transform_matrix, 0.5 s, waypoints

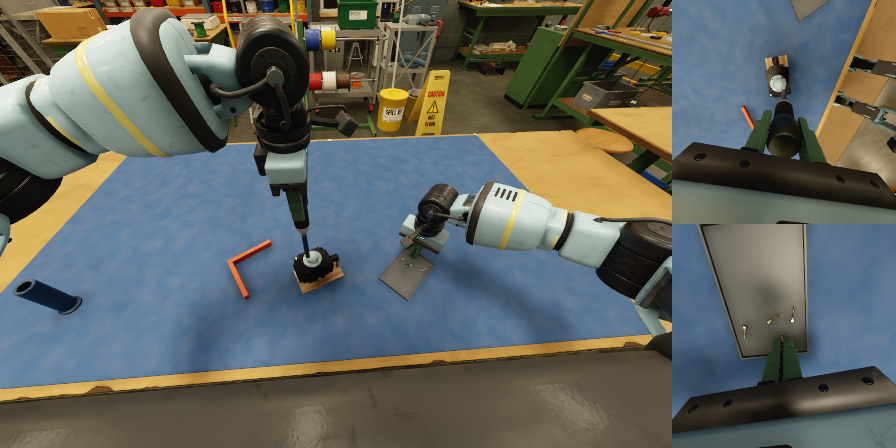R 520 -263 775, 0 0 -100, 65 76 0, 2. L 457 40 1063, 0 0 -100, -100 0 0, 35. Base. Head -4 50. Camera 175 -5 1342, 64 -5 -77, -7 -100 0
right matrix: -0.763 0.647 0.000 0.520 0.647 0.763 0.000 -0.263 0.001 0.000 -1.000 0.775; gripper: 0.002
left matrix: 0.004 -1.000 0.000 0.457 -1.000 -0.004 -0.003 0.040 0.003 0.000 -1.000 1.063; gripper: 0.035
base: 0.000 0.000 0.000
head: -0.071 0.872

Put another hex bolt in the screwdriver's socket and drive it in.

right matrix: -0.743 0.670 -0.009 0.518 0.668 0.742 0.059 -0.256 0.046 0.038 -0.998 0.798; gripper: 0.000
left matrix: 0.005 -1.000 0.001 0.461 -1.000 -0.005 -0.003 0.015 0.003 -0.001 -1.000 1.078; gripper: 0.000
